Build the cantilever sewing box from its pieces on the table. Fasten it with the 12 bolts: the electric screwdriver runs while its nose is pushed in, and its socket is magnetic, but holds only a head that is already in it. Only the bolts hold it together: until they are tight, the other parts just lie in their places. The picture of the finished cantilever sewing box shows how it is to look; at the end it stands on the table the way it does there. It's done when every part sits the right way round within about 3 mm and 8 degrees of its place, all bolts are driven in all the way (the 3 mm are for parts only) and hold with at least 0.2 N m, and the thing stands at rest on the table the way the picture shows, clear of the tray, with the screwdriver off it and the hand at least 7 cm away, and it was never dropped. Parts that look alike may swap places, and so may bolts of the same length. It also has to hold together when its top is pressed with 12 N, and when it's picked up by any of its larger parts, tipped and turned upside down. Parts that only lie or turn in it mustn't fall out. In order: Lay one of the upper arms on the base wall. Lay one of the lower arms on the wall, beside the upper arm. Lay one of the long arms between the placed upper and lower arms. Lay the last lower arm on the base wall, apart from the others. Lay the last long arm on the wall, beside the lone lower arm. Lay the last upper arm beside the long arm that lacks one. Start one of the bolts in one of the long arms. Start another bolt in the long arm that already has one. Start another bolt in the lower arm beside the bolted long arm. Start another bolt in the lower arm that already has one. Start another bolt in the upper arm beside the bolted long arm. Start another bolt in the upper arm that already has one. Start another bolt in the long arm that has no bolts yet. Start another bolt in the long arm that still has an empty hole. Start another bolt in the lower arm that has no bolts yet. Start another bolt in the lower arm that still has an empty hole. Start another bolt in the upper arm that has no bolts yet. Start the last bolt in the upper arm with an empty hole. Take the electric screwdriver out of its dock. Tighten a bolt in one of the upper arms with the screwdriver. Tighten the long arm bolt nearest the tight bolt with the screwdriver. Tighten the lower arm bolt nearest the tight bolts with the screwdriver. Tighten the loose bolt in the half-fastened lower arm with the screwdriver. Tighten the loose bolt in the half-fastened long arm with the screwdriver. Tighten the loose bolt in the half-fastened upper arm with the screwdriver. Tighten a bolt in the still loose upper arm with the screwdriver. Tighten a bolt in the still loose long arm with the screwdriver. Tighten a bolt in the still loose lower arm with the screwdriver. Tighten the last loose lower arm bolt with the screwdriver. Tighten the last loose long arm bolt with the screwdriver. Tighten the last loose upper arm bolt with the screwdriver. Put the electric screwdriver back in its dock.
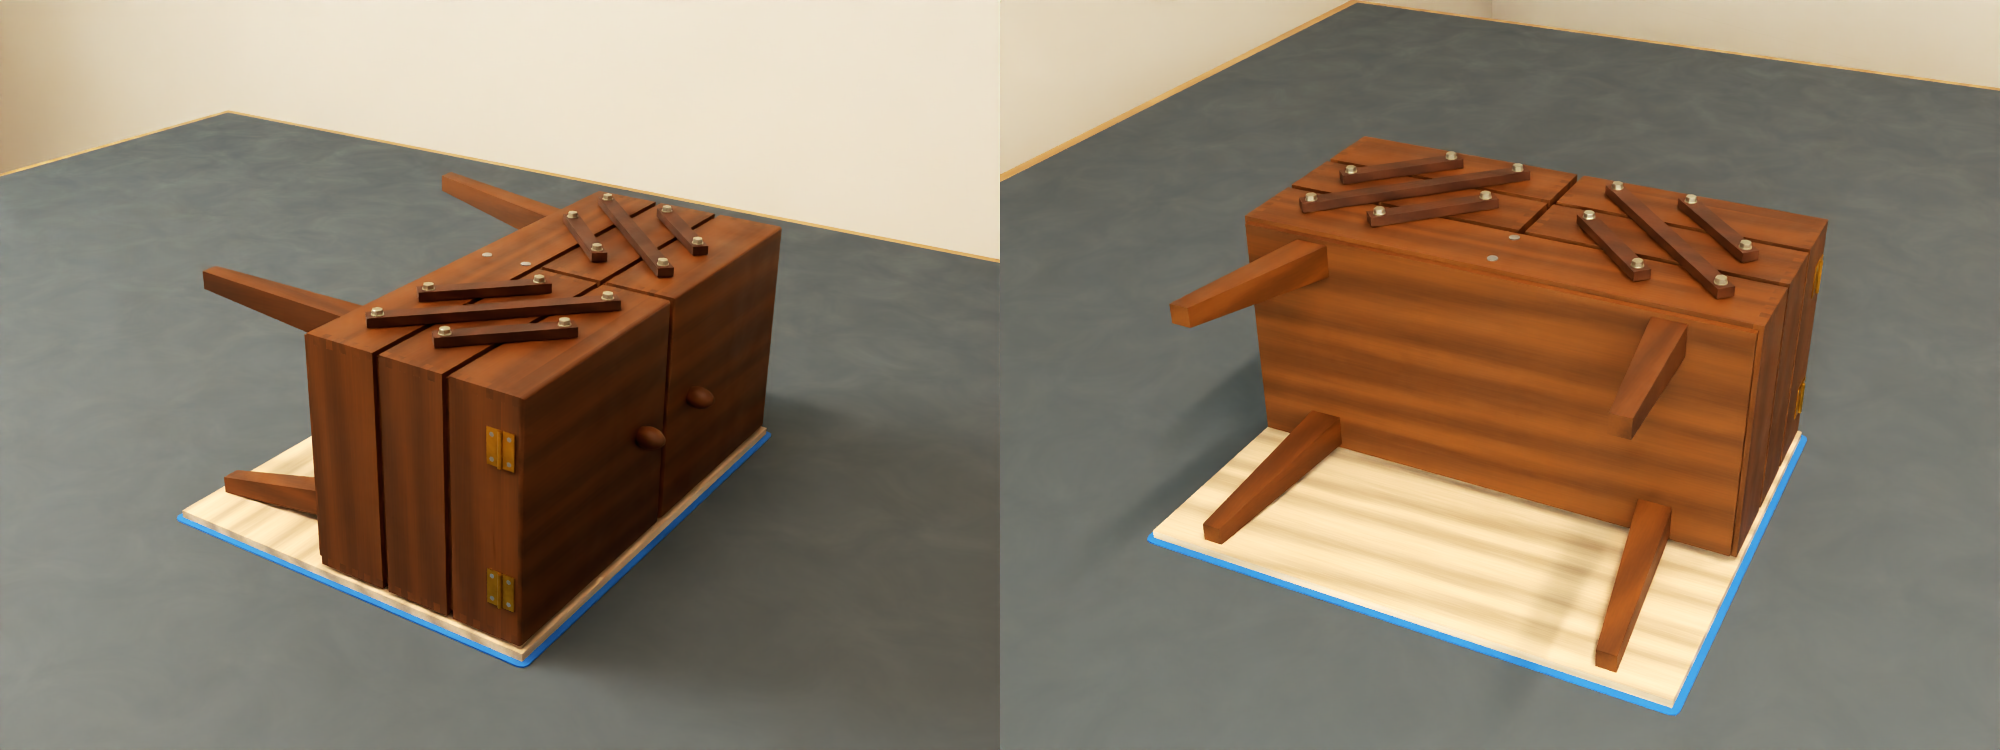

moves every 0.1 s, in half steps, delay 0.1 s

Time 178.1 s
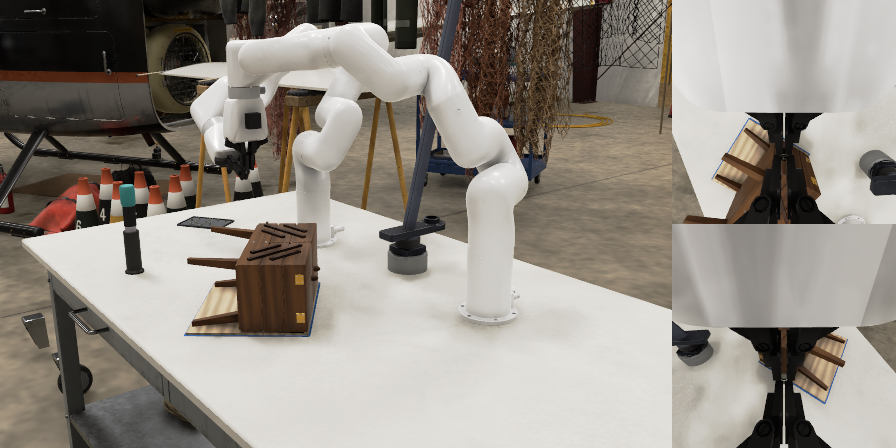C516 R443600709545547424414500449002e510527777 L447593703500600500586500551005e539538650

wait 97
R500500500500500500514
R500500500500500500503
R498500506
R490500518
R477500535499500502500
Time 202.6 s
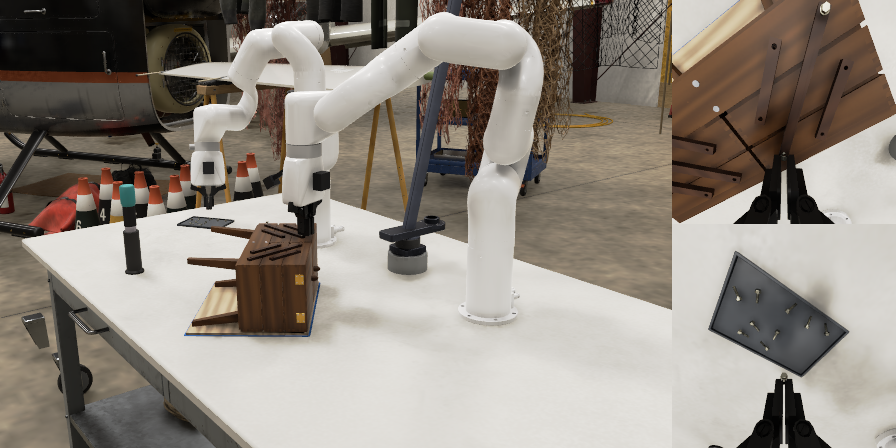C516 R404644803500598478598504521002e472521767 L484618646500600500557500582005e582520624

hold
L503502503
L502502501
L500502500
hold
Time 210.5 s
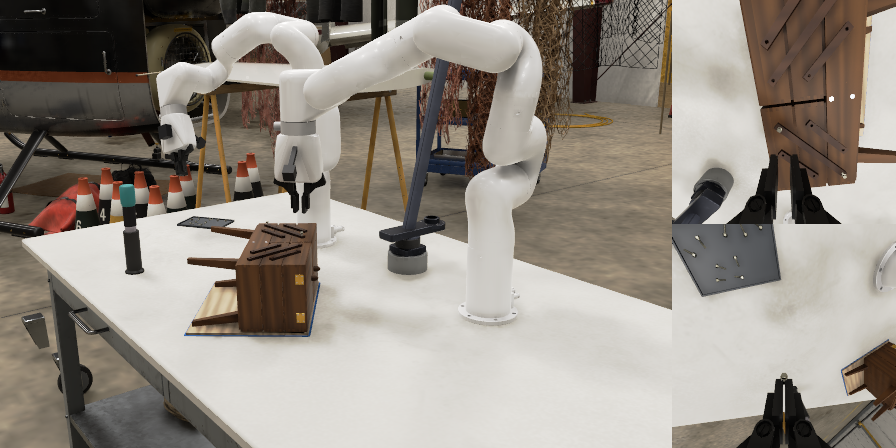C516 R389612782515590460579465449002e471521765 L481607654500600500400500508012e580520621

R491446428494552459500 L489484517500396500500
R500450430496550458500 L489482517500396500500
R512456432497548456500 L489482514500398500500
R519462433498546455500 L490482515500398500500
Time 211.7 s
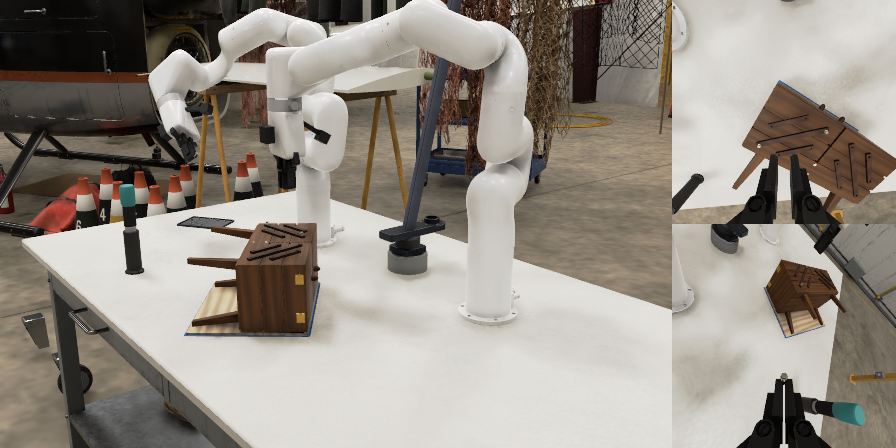C516 R406594741537564433453451427002e482521768 L473596665499600500556500417012e573521628

R586516449501530444500 L469480542500400500500
R588518446503528443500 L462476549500398500500
R581516445503524448500 L458480561500406500500e450516542
R579512438503520456500 L448476576500412500500
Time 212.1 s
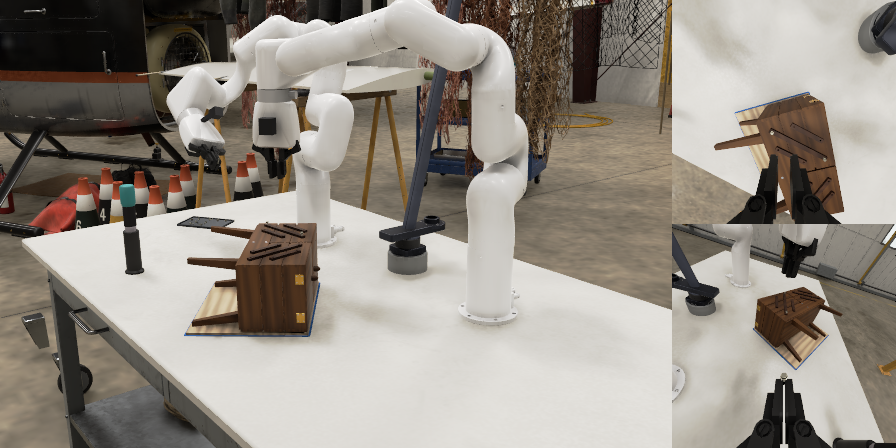C516 R425598729544548425423478440002e491522773 L466592673500600500597500477012e565522633

R566508438501512470500 L446480582500426500500
R553504438501506483500 L441484581500436500500
R540502445499502492500 L446490582500450500500
R528500456 L452496575500462500500
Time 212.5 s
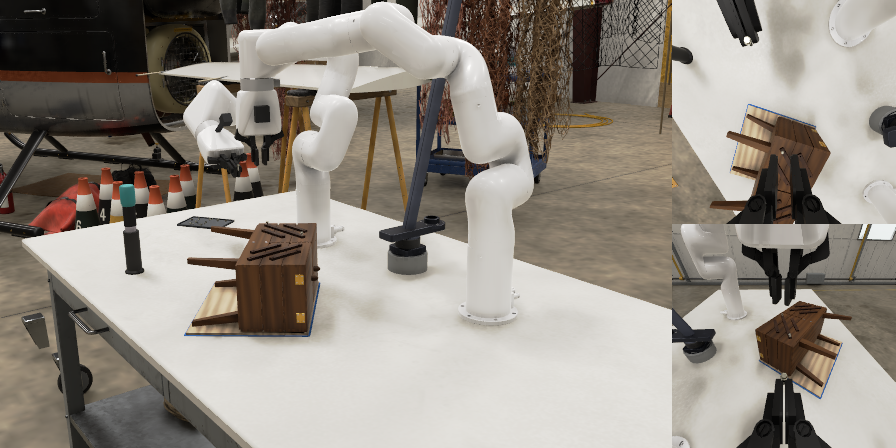C516 R439600716548538421415499448002e500524776 L455587690500600500594500533012e551529645

R520500470500502500500 L458498561502476501500
R510500482 L468502549502490501500
R504500493 L478506531
L488506518500500500500
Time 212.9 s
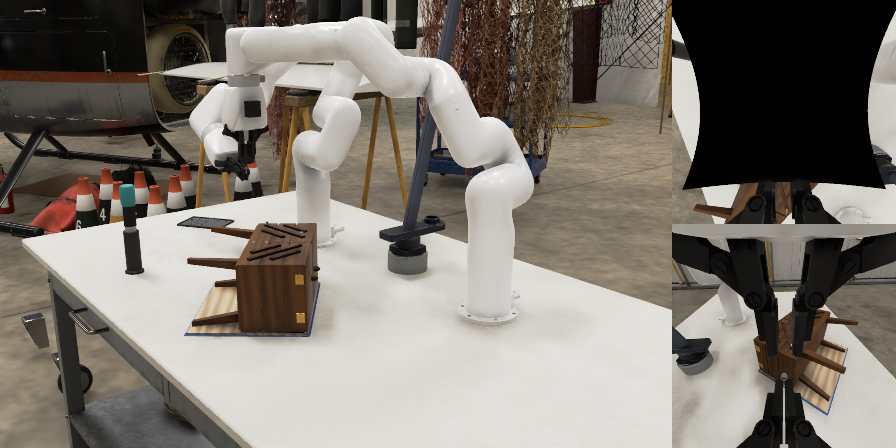C516 R444600709547538421414500449002e505525777 L446587703500600500586500551012e539540654

R500500500 L492500506
hold
hold
hold
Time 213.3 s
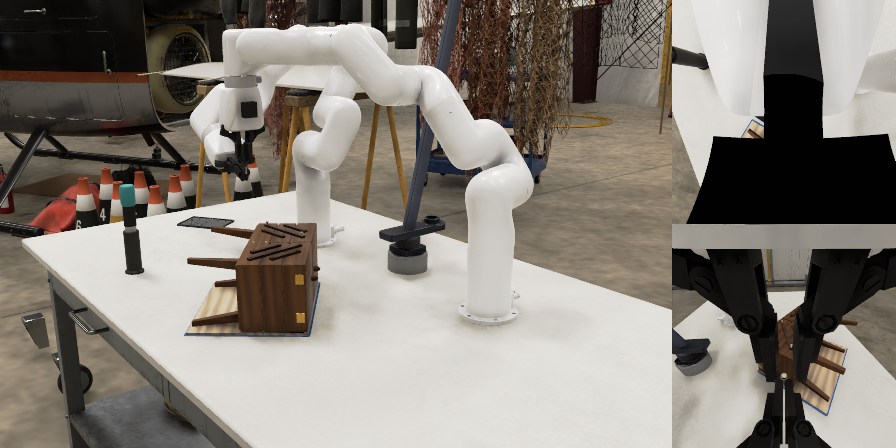C516 R444600709547538420414500449002e505525777 L445587706500600500586500551012e536543656

hold
L500500500
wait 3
L503504497
L505508494
L509514489
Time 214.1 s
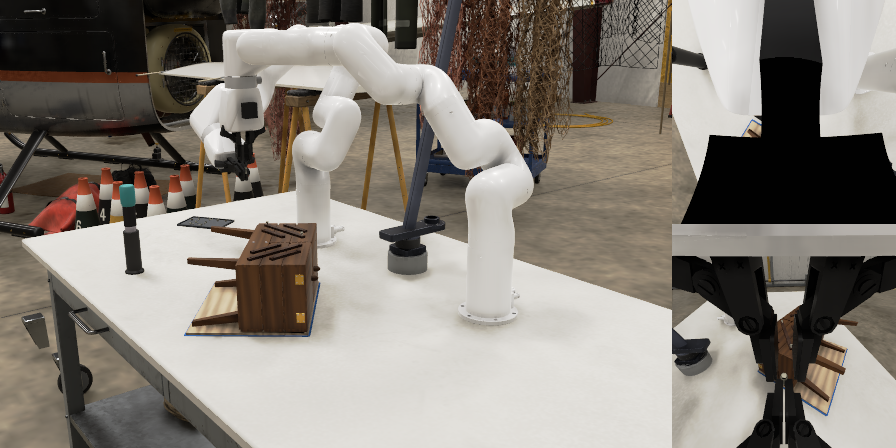C516 R444600709547538420414500449002e505525777 L445588705500600500586500551012e537542656

L510520485
L509520486
L506516489
L504512495
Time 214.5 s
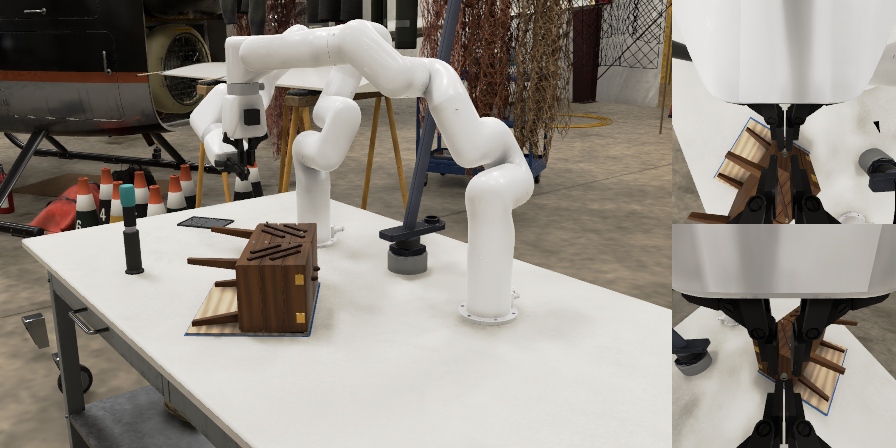C516 R444600709547538420414500449002e505525777 L447592703500600500586500551012e540539654

L500510497
L499508502
L499506502
L502504501
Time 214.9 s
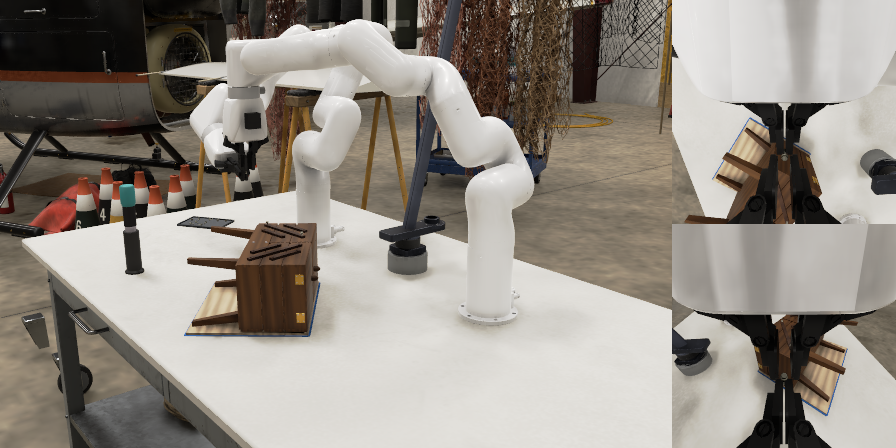C516 R444600709547538420414500449002e505525777 L447594703500600500586500551012e541538653

hold
hold
L500500500500500500488
hold
hold
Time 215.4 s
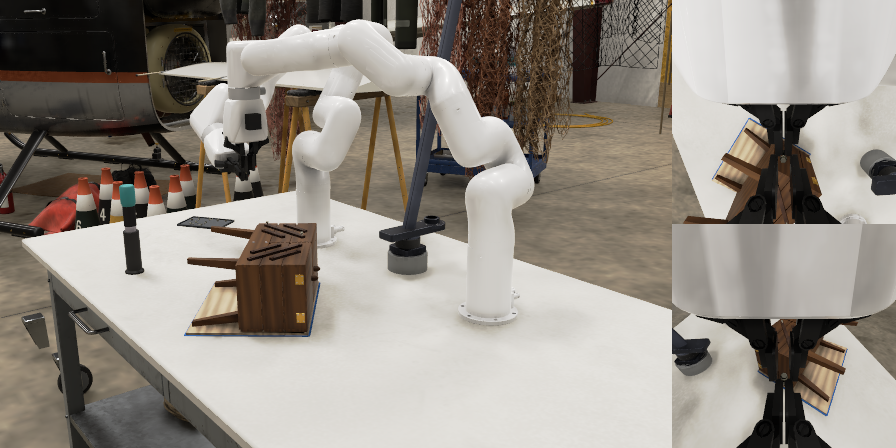C516 R444600709547538420414500449002e505525777 L447594703500600500586500551012e541538653

hold
hold
L500500500
hold
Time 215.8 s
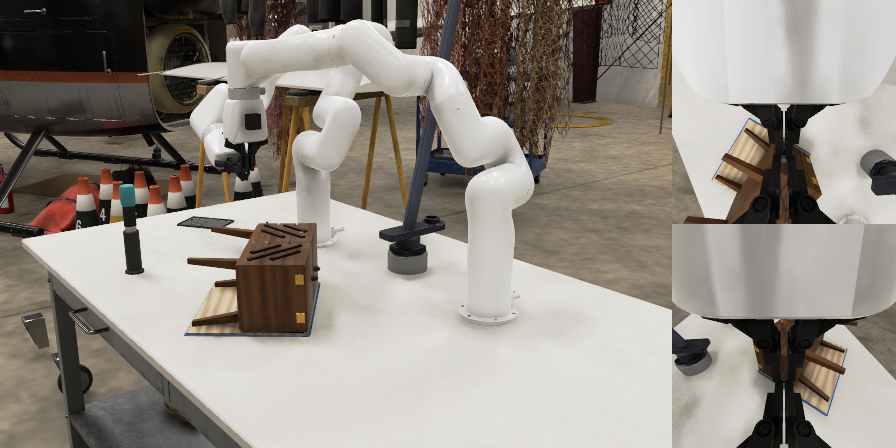C516 R444600709547538420414500449002e505525777 L447594703500600500586500551006e541538653

hold
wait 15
R500500500500500500514
R500500500500500500503
R496500505
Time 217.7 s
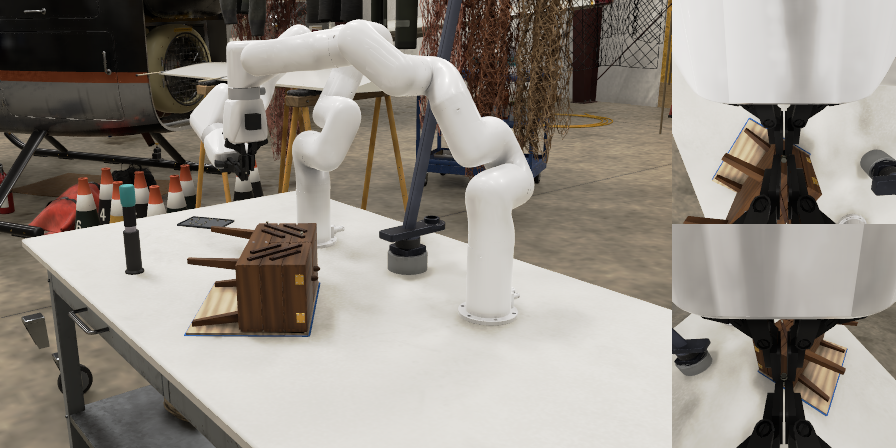C516 R444600709547538420414500449002e505525777 L447594703500600500586500551006e541538653

R490500515
R480500530499500502500
R467502550499498504500
R453504567498496512500 L504500495
